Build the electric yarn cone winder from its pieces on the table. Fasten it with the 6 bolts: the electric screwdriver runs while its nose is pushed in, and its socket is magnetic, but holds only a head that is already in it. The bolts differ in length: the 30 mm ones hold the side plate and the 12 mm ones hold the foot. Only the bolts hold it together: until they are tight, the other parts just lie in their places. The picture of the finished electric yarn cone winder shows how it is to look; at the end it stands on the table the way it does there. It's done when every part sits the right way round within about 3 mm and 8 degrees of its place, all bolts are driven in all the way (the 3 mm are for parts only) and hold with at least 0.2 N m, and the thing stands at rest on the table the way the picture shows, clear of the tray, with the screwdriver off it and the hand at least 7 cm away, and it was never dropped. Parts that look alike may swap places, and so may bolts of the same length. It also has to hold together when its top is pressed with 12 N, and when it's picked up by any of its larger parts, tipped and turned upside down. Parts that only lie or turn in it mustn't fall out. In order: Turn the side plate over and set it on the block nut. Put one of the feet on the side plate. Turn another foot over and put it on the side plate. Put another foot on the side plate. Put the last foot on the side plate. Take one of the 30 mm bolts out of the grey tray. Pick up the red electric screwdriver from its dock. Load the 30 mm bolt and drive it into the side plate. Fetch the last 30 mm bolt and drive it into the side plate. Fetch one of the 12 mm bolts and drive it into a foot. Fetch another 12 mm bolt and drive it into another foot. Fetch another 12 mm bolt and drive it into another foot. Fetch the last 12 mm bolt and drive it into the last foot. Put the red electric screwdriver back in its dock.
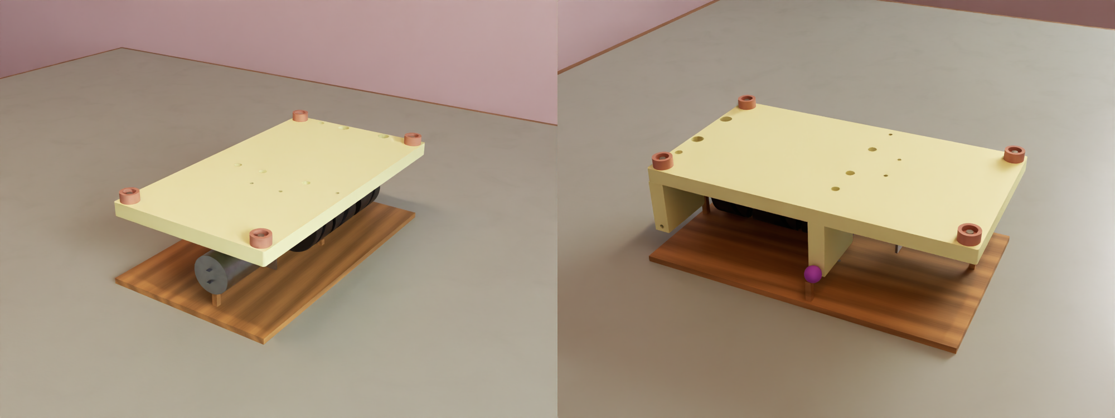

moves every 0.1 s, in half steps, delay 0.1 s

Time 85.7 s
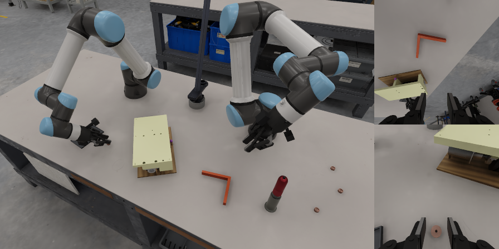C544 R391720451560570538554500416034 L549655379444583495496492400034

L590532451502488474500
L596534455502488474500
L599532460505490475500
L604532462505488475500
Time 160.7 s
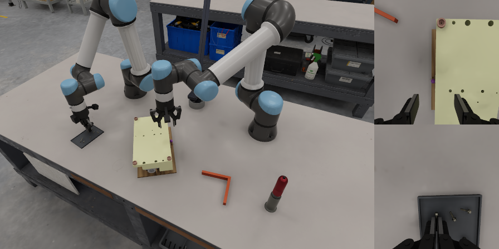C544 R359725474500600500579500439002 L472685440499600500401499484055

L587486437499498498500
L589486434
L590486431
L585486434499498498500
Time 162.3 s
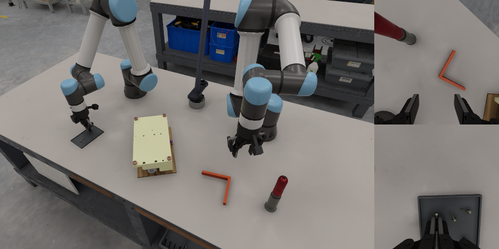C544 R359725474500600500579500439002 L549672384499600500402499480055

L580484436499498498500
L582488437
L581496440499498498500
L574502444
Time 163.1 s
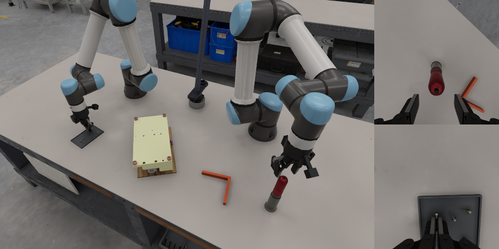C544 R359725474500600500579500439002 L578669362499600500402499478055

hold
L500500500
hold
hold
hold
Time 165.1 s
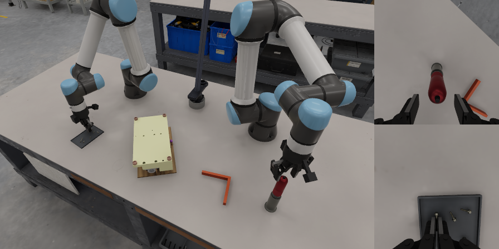C544 R359725474500600500579500439002 L579675361500600500402500478055

L499548498
L500534500
L501524502
L499520503
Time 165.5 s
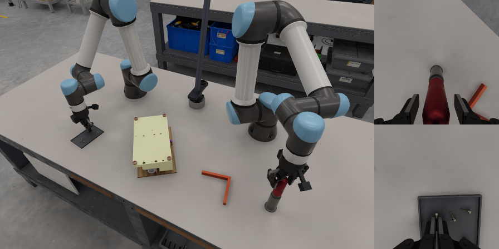C544 R359725474500600500579500439002 L579686361500600500402500478055

L498512501
hold
hold
L500498500500500500460
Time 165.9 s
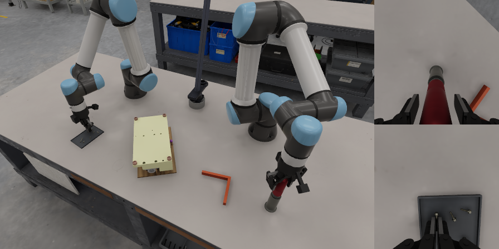C544 R359725474500600500579500439002 L578689361500600500402500478055

L500498500500500500460
L500500500500500500460
L500502500500500500490
L500502500500500500490
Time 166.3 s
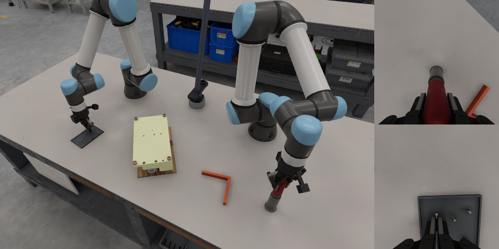C544 R359725474500600500579500439002 L578688361500600499402500478034

L500502500500500500490
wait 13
R500498500 L500498500
R504482498 L500484500
R512464492503502496500 L500468500
R531454477510502488500 L502450499
R552456462517504480500 L504440498
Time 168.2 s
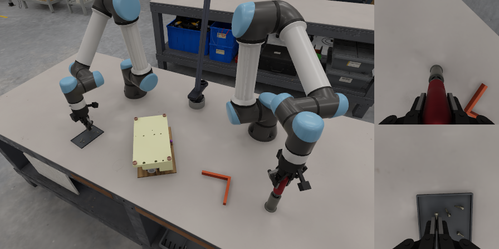C544 R361720473502600502578500438002 L578684361500600499402500478034

R568460453521506476500 L502436499
R574468451525506474500 L499438498
R572474452526506471500 L499438498
R570478453525506469500 L500440500
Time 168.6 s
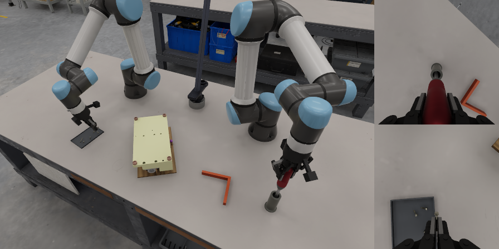C544 R375713463519597517576497435002 L579671361500600499402500478034

R572480452525508469500 L489444506
R572482452525508469500 L472452515
R570482453525506469500 L444460527
R567482452525506469500 L421468534
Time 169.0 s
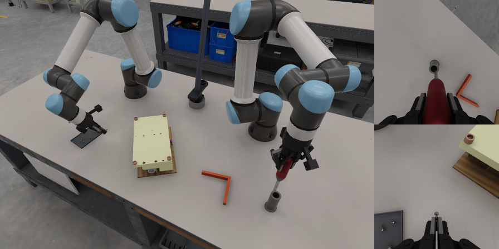C544 R391708453539586533571494430002 L574660363500600499402500478034

R567480452526508471500 L409472538499500503500
R566478453526508471500 L407476539
R563478452525508469500 L408476541499500503500
R566480450526508468500 L405478542499500503500
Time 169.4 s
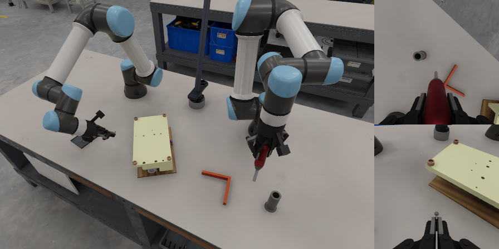C544 R403704445554572543568493427002 L557655370499600499402499478034

R567482452525508469500 L407482541
R572482452525508469500 L404486541500500504500
R570480448526508471500 L404486541
R571480445527508470500 L407486541500500504500
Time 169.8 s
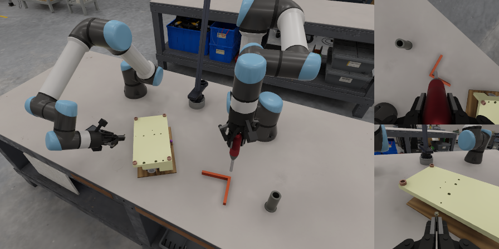C544 R420699433571548552562494422002 L534651380498600498403498478034

R573480444526508468500 L406484544
R574480444526508468500 L403484543499500503500
R576480443526508471500 L403480543499500503500
R573482444522506473500 L406480544500500504500
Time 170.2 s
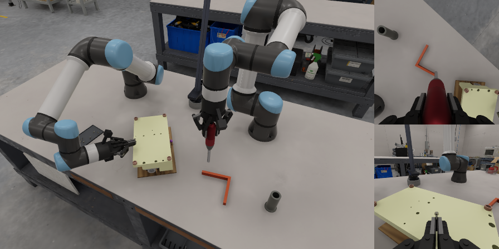C544 R435695421580522555557497418002 L514647390497600497403497478034

R558486455518506477500 L408480545500500504500
R538490469514506484500 L409482542498500505500
R517496485 L407486537
L399492536
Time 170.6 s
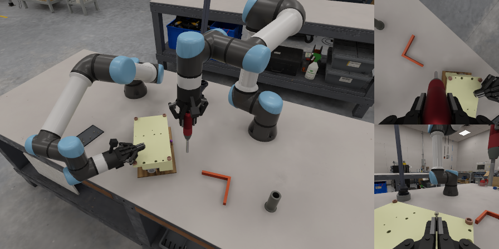C544 R446692413584506554554499416002 L494643399495600496403494478034

R502500499501500497500 L401494535
L400492534499502503500
L404490536
L406490540500500504500
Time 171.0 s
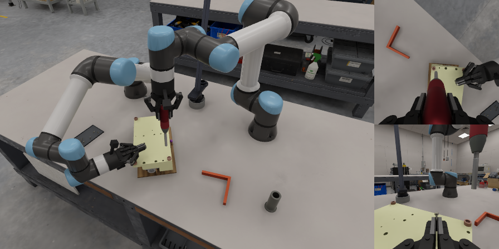C544 R446692413584504554554499416002 L472642407494600495403493478034

L416492539
L428496535499500503500
L449506524
L471514513
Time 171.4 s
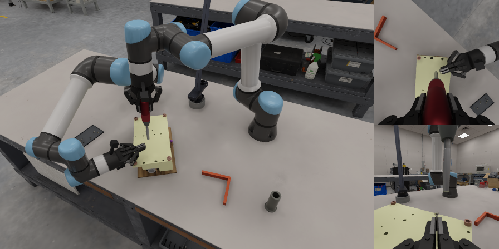C544 R446692413584504554554499416002 L455641415493600495403492478034

L489512506
hold
hold
hold
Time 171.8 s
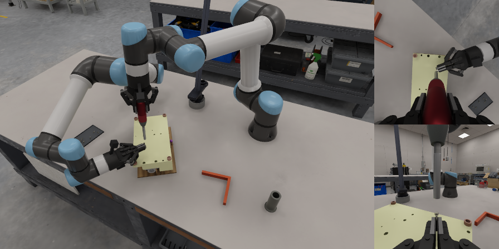C544 R446692413584504554554499416002 L452643417493600495403492478034

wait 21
L499500498
L497504499
L495508498499500503500
L496510500
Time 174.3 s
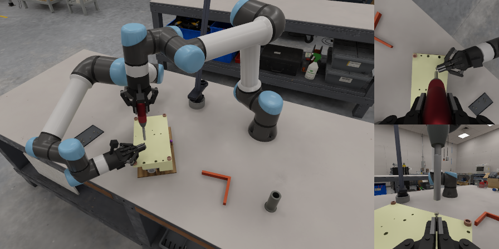C544 R446692413584504554554499416002 L452643416493600495403492478033

L499510498
L499510498
L497510499
L498508501498500501500
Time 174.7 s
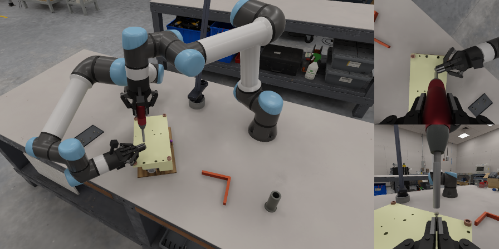C544 R446692413584504554554499416002 L452646416491599495403490478033

L500506500
L502502499
L502502499
L500500500
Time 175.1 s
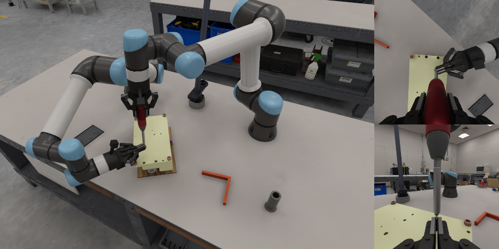C544 R446692413584504554554499416002 L452648416491599494403490478033

hold
L497498499
hold
hold
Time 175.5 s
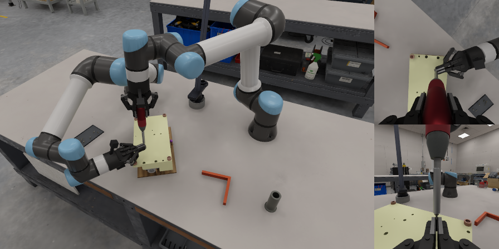C544 R446692412584504554554499416002 L451648416491599494403490478033

L497498499500504500500
L496500497500520500500
L494500497501532497500
R500498500 L494500497500538496500
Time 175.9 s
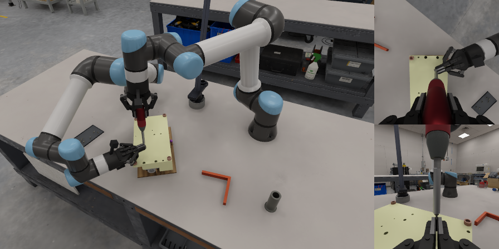C544 R446692412584504554554499416002 L451648416492600495402491484033

L494500497500538496500
L496498497499538498500
L497500499500538500500
L497500499500538500500
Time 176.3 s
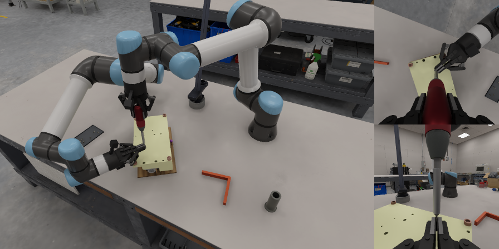C544 R446692412584504554554499416002 L450648415495600497402495517033

L496500497501538497500
L496500497501538497500
L496500497500538500500
L496500500500538500500
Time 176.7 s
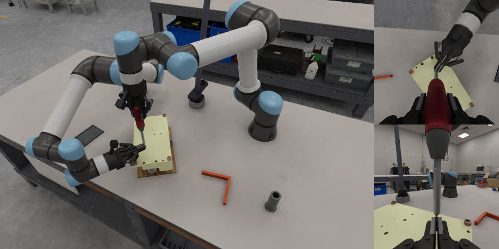C544 R446692412584504554554499416002 L449648414496600499410497544033

L495500498502538499500
L495500498502538499500
L497500499502538499500
L497500499500538500500
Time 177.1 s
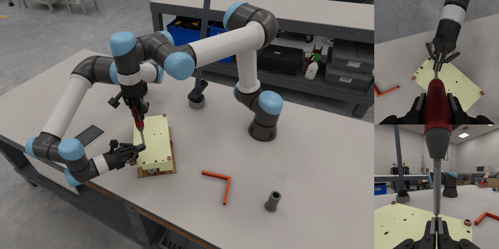C544 R446692413584504554554499416002 L449648414498600500424499565033

L499500498501538502500
L499500498501536502500
L500500500501532502500
L501498502500512500500
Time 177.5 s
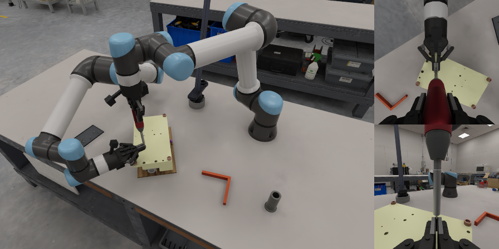C544 R446691412584504554554499416002 L448648414499600501446498584033

L501498502500496500500
hold
hold
hold
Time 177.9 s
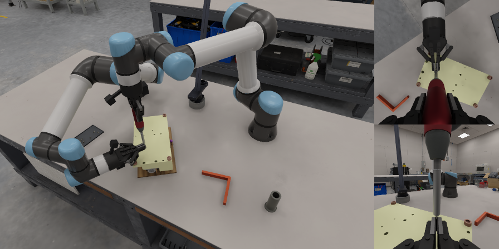C544 R446691413584504554554499416002 L448648414499600501450499586033

L500498500503498501500
hold
hold
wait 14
R500502500500500500514
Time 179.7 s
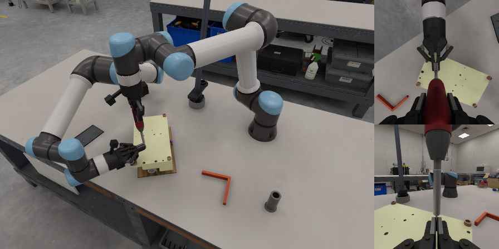C544 R446691413584504554554499416002 L448648414499600501449498586033

R500502500500500500508
hold
hold
hold
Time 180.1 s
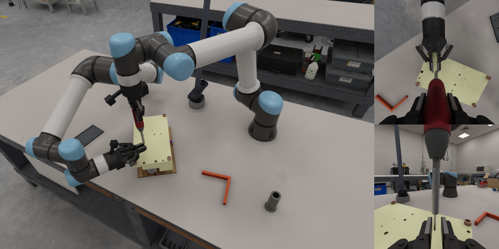C544 R446692413584504554554499416014 L448648414498600502449498586033

R496500497 L499494498
R491500496 L497490499
R476504497502504504500 L506488495
R460510501505510509495 L516490487
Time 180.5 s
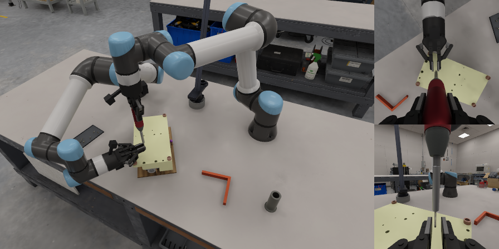C544 R445692412584504554554499416014 L448647414498600502449498586033

R448512509508516516500 L529500474498500501500
R446510517511522521500 L539514462
R447510520512524523500 L542528460
R448514522513526525500 L541538465499500498500
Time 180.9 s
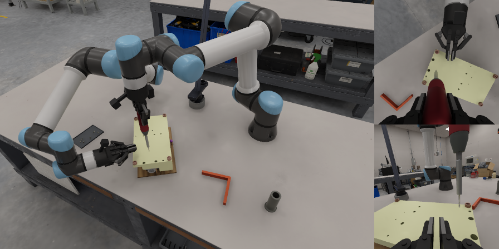C544 R434694414590511543541511410008 L455649407498600501449498586033

R452516525514526527500 L527538479
R453514527512524528500 L512528492
R455512526511524526500 L503512496
R456510523511524526500
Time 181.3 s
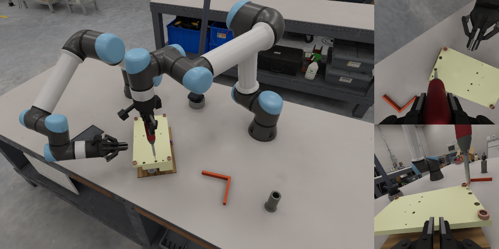C544 R423698420593524527520527406008 L460656404499600501449499586033

R456510525513524525500 L500498500
R457510527514526527500
R459512526514526527500
R459510526512524528500
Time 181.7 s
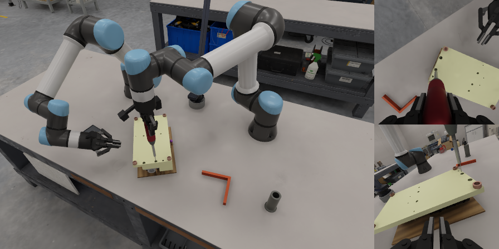C544 R414700425591539512496538408008 L460657403499600501449499586033

R459510526511524526500
R456510525513526525500
R456512525513524525500
R456512525513524525500
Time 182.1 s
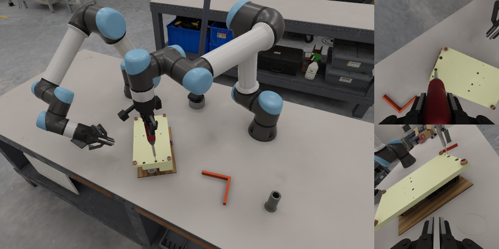C544 R405703430584554501473544415008 L460657403499600501449499586033

R456512525514526527500
R456512525514524527500
R456512523514524527500
R457512522513524525500
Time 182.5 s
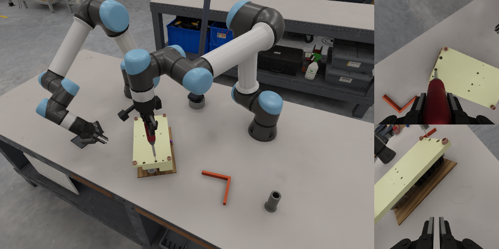C544 R395705435572568492449545426008 L460657403499600501449499586033

R456512525513526525500
R459512526513524525500
R460510523513524525500
R457510522514524527500
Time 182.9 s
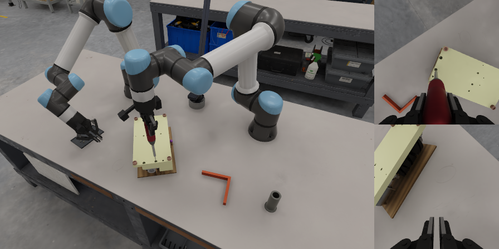C544 R386708441557581487429541442008 L460657403499600501449499586033

R459512526516524526500
R457512527515524524500
R456512527513524525500
R453512527514524527500
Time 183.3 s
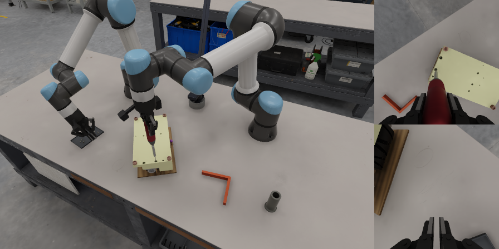C544 R377710445542590487415533459008 L460657403499600501449499586033

R453512527516524526500
R451514527515524524500
R448516529515524524500
R449518531515524524500
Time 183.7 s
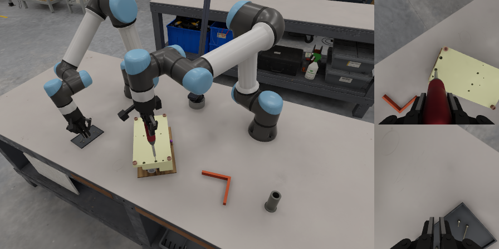C544 R367713451522597490404520479008 L460657403499600501449499586033

R450520530515522524500
R452524529513522525500
R464528521509516518500
R478530514507508510500
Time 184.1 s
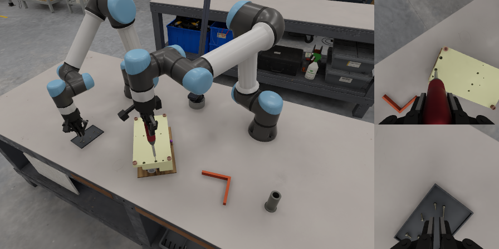C544 R355718459503600498400503500008 L460657403499600501449499586033

R490522507
hold
hold
R500500500
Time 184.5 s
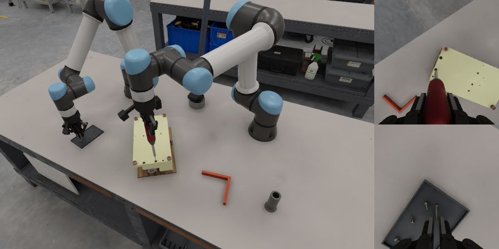C544 R353721460500600500400500502008 L460657403499600501449499586033

hold
hold
hold
hold
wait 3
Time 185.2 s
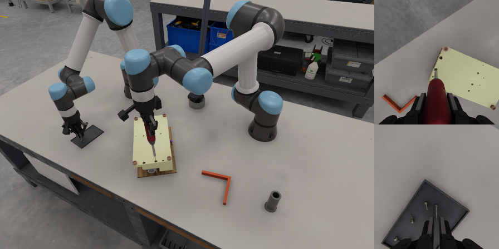C544 R352721460500600500400500501008 L460657403499600501449499586033

hold
hold
hold
hold
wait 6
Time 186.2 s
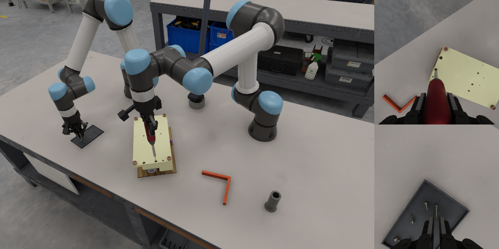C544 R352721460500600500400500501008 L460657403499600501449499586033

hold
hold
hold
hold
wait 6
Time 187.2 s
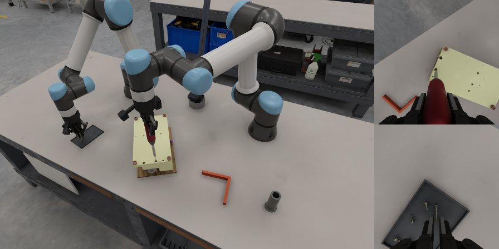C544 R352721460500600500400500501008 L460657403499600501449499586033

hold
hold
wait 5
R500502500
R500506500 L502502499
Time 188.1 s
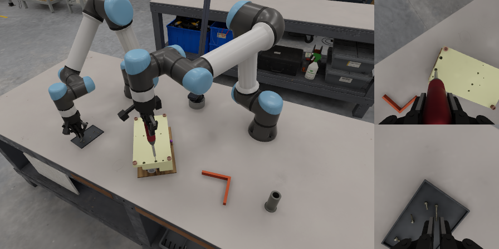C544 R352721460500600500400500501008 L460657403499600501449499586033

R502512499 L502508499
R502516499 L500512500
R500514500 L498512501
R500510500 L500512500
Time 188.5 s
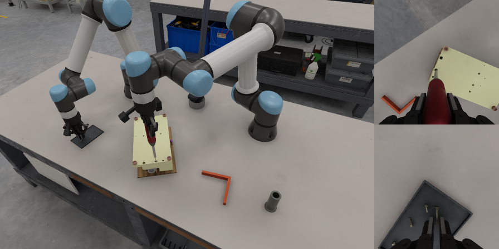C544 R353724460500600500400500501008 L460658403499600501449499586033

R500506500 L500512500
R500506500 L499508498
L499504498
R499504498 L499502498
